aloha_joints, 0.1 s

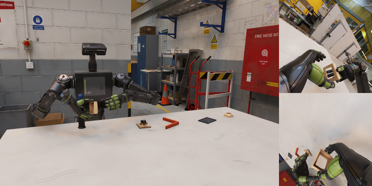R joints 57 29 -27 87 94 -98 112, 499 -73 153, -27 96 -10, 27 -2 -96, 64, tips 15 6 124, 24 86 125, 6 86 126, -10 42 56, -22 41 51. L joints 53 47 -59 122 24 -24 128, 487 4 183, 9 -99 -11, -99 -8 -7, 88, tips 15 4 124, 21 -98 125, 4 -98 126, -12 -99 122, -28 -98 106. Torso joints 250. Base. Camera 1666 -216 468, -92 34 -19, 35 94 1
[0.926, 0.828, -1.024, 2.125, 0.416, -0.418, 2.229, 0.91, 0.015, 0.004, 0.124, 0.021, -0.098, 0.125, 0.004, -0.098, 0.126, -0.012, -0.099, 0.122, -0.028, -0.098, 0.106, 0.987, 0.498, -0.478, 1.516, 1.643, -1.712, 1.959, 0.67, 0.015, 0.006, 0.124, 0.024, 0.086, 0.125, 0.006, 0.086, 0.126, -0.010, 0.042, 0.056, -0.022, 0.041, 0.051, 0.250, 0.000, 0.000, 0.000]

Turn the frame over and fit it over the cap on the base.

[0.923, 0.801, -1.023, 2.116, 0.406, -0.435, 2.226, 0.92, 0.015, 0.005, 0.124, 0.021, -0.099, 0.125, 0.004, -0.099, 0.125, -0.012, -0.099, 0.122, -0.028, -0.099, 0.105, 0.939, 0.494, -0.439, 1.561, 1.681, -1.665, 2.109, 0.52, 0.015, 0.020, 0.123, 0.024, 0.078, 0.125, 0.005, 0.078, 0.125, -0.011, 0.043, 0.056, -0.021, 0.041, 0.052, 0.250, 0.000, 0.000, 0.000]
